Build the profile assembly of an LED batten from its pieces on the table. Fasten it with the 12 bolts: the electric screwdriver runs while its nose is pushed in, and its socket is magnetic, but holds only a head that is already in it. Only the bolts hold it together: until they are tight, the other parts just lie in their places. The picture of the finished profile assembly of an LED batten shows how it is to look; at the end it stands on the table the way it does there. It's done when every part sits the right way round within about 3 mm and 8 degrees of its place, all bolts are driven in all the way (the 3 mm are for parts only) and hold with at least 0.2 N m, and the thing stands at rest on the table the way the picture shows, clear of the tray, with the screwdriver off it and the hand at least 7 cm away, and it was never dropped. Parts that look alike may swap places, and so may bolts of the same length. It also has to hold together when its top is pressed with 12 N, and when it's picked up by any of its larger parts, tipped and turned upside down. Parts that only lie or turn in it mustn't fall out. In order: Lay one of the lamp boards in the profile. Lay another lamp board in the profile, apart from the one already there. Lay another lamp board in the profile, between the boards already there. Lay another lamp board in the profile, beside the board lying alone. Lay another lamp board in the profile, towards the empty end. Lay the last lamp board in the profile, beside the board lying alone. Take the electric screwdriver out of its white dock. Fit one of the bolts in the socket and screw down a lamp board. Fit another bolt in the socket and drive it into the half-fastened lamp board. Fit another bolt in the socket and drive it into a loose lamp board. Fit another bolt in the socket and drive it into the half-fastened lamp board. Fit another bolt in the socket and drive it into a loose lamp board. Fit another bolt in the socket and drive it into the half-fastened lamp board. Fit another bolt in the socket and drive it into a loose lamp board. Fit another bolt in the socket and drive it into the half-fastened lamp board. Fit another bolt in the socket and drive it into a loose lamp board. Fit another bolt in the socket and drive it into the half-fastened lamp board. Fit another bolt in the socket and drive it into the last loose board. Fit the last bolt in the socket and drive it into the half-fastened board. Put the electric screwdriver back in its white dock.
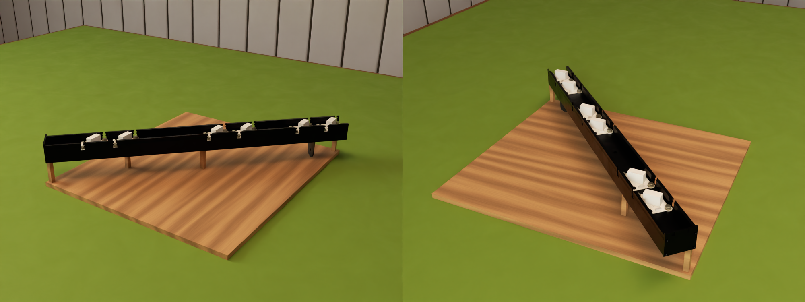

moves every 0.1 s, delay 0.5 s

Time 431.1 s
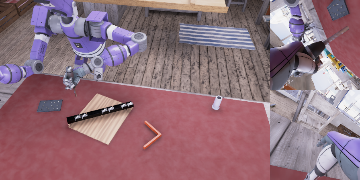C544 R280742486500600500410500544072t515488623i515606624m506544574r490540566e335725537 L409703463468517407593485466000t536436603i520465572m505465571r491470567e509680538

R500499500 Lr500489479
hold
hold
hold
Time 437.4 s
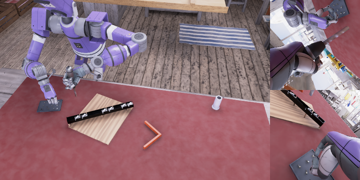C544 R374758488500600502552502414003t517532605i519557607m506544566r490541559e316739559 L409703463468517407593485466000t536436603i520465572m505465571r491470567e509680538

Rm500500502
Rm500500502
Rm500500502
hold
hold
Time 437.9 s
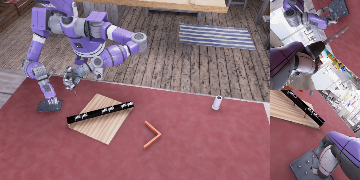C544 R374758488500600502552502414004t517533607i518561608m506544572r490540566e316739559 L409703463468517407593485466000t536436603i520465572m505465571r491470567e509680538

Lr498489480
hold
hold
Lr499489480
hold
hold
hold
hold
hold
hold
hold
hold
hold
hold
hold
hold
hold
hold
Lr500489480
hold
hold
hold
Lr499489480
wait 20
Lr498489480
hold
hold
hold
hold
hold
Lr499489480
hold
hold
hold
hold
hold
hold
hold
Lr500489480
hold
hold
hold
hold
hold
hold
hold
hold
Lr499489481
hold
hold
hold
hold
Lr499489480
R500502501
R501504501500499500500
R501505501500498500500
R501505500500498500500
R501506501500498500500
R501506501
R501506501500498500500
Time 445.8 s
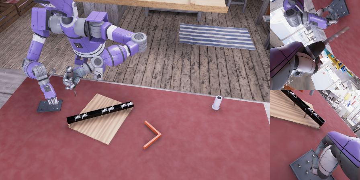C544 R374759488500600502552502414004t517533607i518561608m507543574r490540566e316739559 L409703463468517407593485466000t536436603i520465572m505465571r491470567e509680538

R501505501
R500505501499498500500
R500506500
R500506500500499500500
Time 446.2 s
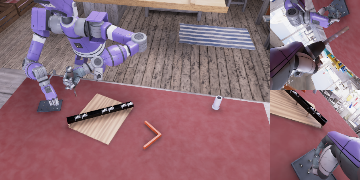C544 R374762489500600502554502416004t517533607i518561608m507543574r490540566e315739560 L409703463468517407593485466000t536436603i520465572m505465571r491470567e509680538

R501506501500498500500
R501505501
R500505501
R500505501 Lr498489480
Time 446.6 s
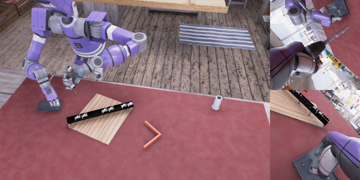C544 R374764489500600501557501418004t517533607i518561608m507543574r490540566e315740561 L409703463468517407593485466000t536436603i520465572m505465571r491470567e509680538

R500504500
R501503500 Li501492481
R501502500 Lr499489480
R500502500
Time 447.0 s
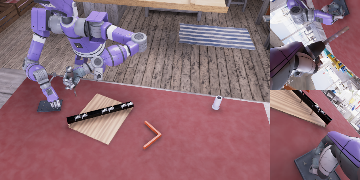C544 R375767489500600501558501419004t517533607i518561608m507543574r490540566e315740562 L409703463468517407593485466000t536436603i520465572m505465571r491470567e509680538

R500502500
R500502500
R500502500
R500503500
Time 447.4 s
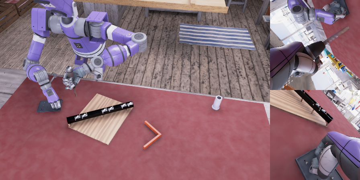C544 R375768489500600501558501419004t517533607i518561608m507543574r490540566e315741563 L409703463468517407593485466000t536436603i519465572m505465571r491470567e509680538

R500500500 L500499500
Ri499501501
hold
hold
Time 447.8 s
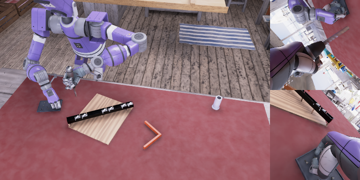C544 R375769489500600501558501419003t517533607i518560607m507543574r490540566e315741563 L409703463468517407593485466000t536436603i519465572m505465571r491470567e509680538

Ri500501501 Li502492482
hold
Lr500489480
Rt500503500i500497501
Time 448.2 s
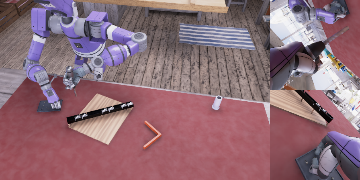C544 R375769489500600501558501419003t517533607i518560608m507544574r490540566e315741563 L409703463468517407593485466000t536436603i520465572m505465571r491470567e509680538

R500500501t500505500i500495500
Lm500493482
Ri501494500 Lr499489480
Ri501495500
Rt500501500
Rt500503500
Rt500504500
R500500500t500501499i500499499
R500498500t500502498i500496498m500500499r500500499
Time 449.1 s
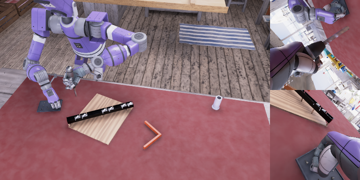C544 R375769489500600501558501419000t517538607i519555608m507544574r490540566e315741563 L409703463468517407593485466000t536436603i520465572m505465572r491470567e509680538

R500496500t501503497i501495497m500500497r500500497
R500493500
R499491500m500500497r500500497
R497487499t500504498m500500497r500500497
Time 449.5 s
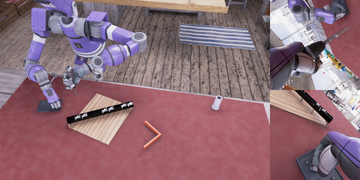C544 R375769489500600501558501419000t517539607i519552608m507544574r490540566e315741563 L409703463468517407593485466000t536436603i520465572m505465572r491470567e509680538

R496484498m500500497
R496483497m500500497r500500497
R498485498m500500497
R499492500m500500497r500501498
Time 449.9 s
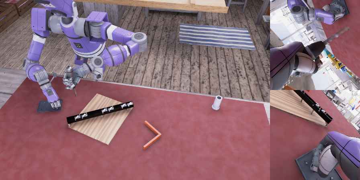C544 R375767489500600501558501419000t518539606i520552608m507544572r490540563e315741562 L409703463468517407593485466000t536436603i520465572m505465572r491470567e509680538

R500497500m500501498
Rr500501499
Rr500501499
Rm500500499
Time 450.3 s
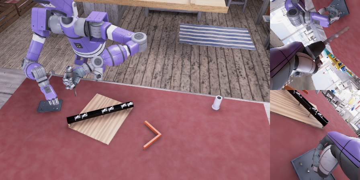C544 R373761488500600501558501419000t518539606i520552608m507544568r490540560e314739560 L409703463468517407593485466000t536436603i520465572m505465572r491470567e509680538

hold
Le500509501
hold
Le500513501
Le500515501
Lm500493481e499514501
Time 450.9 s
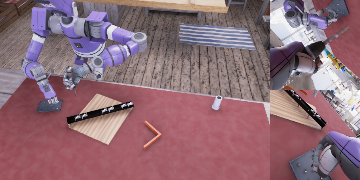C544 R373758488500600501558501419000t518539606i520552608m507545565r490542557e314738559 L409703463468517407593485466000t536436603i520465572m505465572r491470567e509680538

Le499513501
Le499514501
Lr498489479e498516501
Le497517502
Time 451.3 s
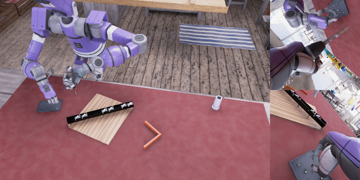C544 R373759488500600501558501419000t518539606i520552608m507544564r490542557e314738559 L409703463469517407593485466000t536436603i520465572m505465572r491470567e509684538

Le496519502
Le495521501
Le494525501
Lr499489480e491528501
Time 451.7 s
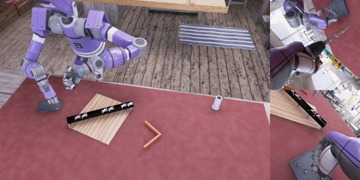C544 R373759488500600501558501419000t518539606i520552608m507544564r490542557e314738559 L409704463468518407593485466000t536436603i520465572m505465571r491470567e508691539

Le488531502
Le485534502
Le480537502
Le475539501
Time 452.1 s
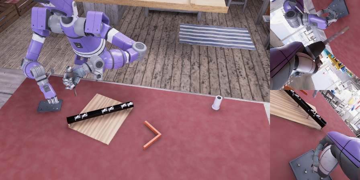C544 R373759488500600501558501419000t518539606i520552608m507544564r490542557e314738559 L409704463468518407593485466000t536436603i520465572m505465571r491470567e507699540

Le471539501
Ri500495497 Le466537500
Le462535499
Lr500489480e458532498
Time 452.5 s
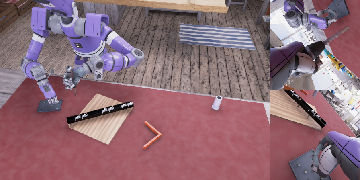C544 R373758488500600501558501419000t518539606i520552608m507544564r490542557e314738559 L409703463468518407593485465000t536436603i520465572m505465571r491470567e502712541

Le457528498
Le473515498
Le485508498
hold
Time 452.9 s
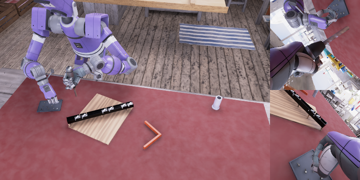C544 R373758488500600501558501419000t518539606i519552608m507544564r490542557e314738559 L409704463468517407593485465000t536436603i520465572m505466571r491470567e489730542

hold
hold
Lr499489480
Rt501503499
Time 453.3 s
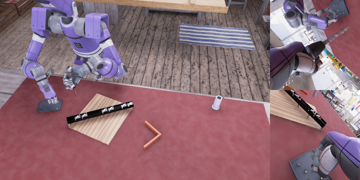C544 R373758488500600501558501419000t517539606i519552608m507544564r490542557e314738559 L409704463468517407593485466000t536436603i520465572m505466571r491470567e475740542

hold
R500500500500499500500 L499500501
R501497500499496501500 L491501503501505500500e495501497
R501494501498492503500 L481503505501512500500
R502490501496486505500 L469506506501518500500
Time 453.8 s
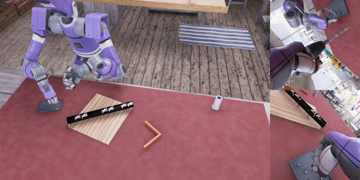C544 R373758488500600501558501419000t517539606i519552608m507544564r490542557e314738559 L409703463469517407593485466000t536436603i520465572m505466571r491470567e473740541

R503487501494480506500 L459508507501523500500
R502484500493476506500 L458510507501524501500e480498483
R502483501492475505500 L463512507502522502500
R503484501491475504500 L478507505502514502500
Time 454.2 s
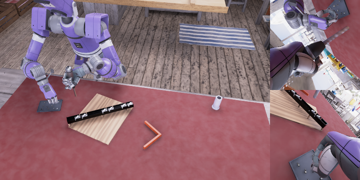C544 R373758488499600500560501420000t518539607i519551608m507544564r490542557e314737559 L407704464466517408592485463000t536436603i520465572m505466571r491470567e472741541

R504487501491475504500t500504498 Li502492482
R507491501490475503500 L500500501m501493482
R509495501489475502500 L500500500501500499500
R509500502485478502500
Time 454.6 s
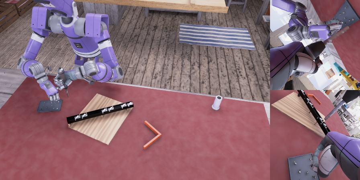C544 R374752488492599490580501440000t518539607i519551608m507544564r490542557e311733555 L390708467438517423576486436000t536436603i520465572m505466571r491470567e466739535

R508504502481481501500 Lm500493482
R506505503479484499500
R505504503477486498500
R504504503476487497500
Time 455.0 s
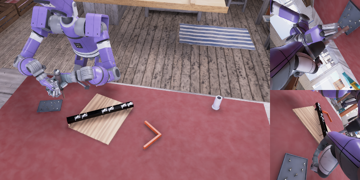C544 R376746488493596473597500475000t518539607i519551608m507544564r490542557e308728552 L384710469429516432568489427000t536436603i520465572m506466571r491470567e463739533

R503504503476488496500
R502505503475489495500
R503505502476489494500
R502505502477488493500
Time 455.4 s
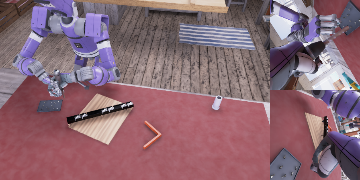C544 R380747487503585447600499505000t518539607i519551608m507544564r490542557e305730557 L384710468429517432568489427000t536436603i520465572m506466571r491470567e463739533

R501504501478489493500 L500501500501501500500r498489480
R500504500483493494500 L499510499504503504500
R500503499489496496500t499503499 L497521498508504509500
R500501499494498498500 L500527496510503511500r499489480
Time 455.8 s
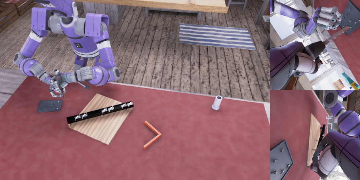C544 R382748488520559422597499524000t518539607i519551608m507544564r490542557e300734569 L384710468429517432568489427000t536436603i520465572m506466571r491470567e463739533

L504528495511502512500
L505522495509500510500
L503515497506499507500
L502507499503499503500
